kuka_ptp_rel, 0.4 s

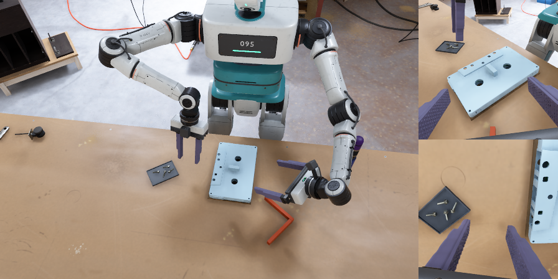R joints 106 42 -120 124 -110 68 -81, 432 -184 109, 29 -6 -96, 23 97 1, 60. L joints 64 22 -46 42 107 -108 80, 506 123 154, -43 -73 -53, -86 51 0, 128. Torso joints 351. Base. Camera 1151 72 1210, -59 -14 -80, -16 99 -5

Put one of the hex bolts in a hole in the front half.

R: PTP_REL {A1 1.86, A2 13.70, A3 -2.80, A4 -3.10, A5 2.43, A6 -0.91, A7 -12.61}
R: GRIP(63.5)
